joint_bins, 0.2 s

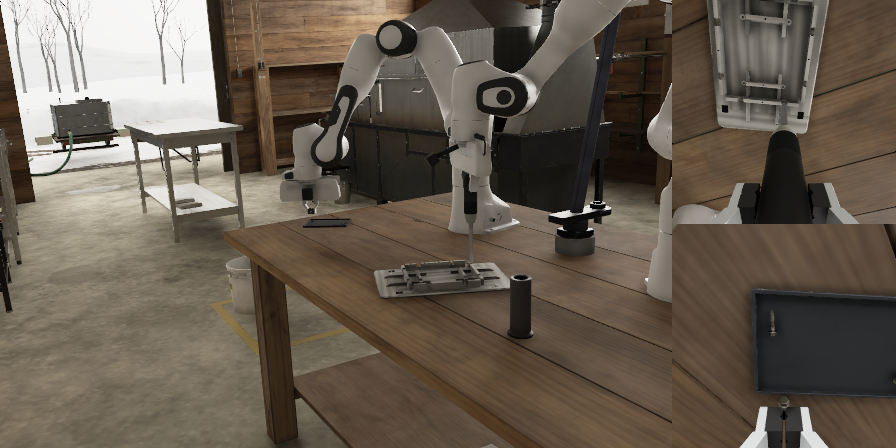R joints -53 26 8 131 -9 23 -92, 439 -725 56, 0 0 -100, -82 58 0, 2. L joints 27 -6 28 143 2 41 33, 331 -18 222, 3 0 -100, -34 -94 -1, 31. Camera 1281 1202 523, -42 -87 -24, -89 45 -6

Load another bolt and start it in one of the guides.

128 128 128 128 128 128 128 1 128 129 128 128 127 127 129 1
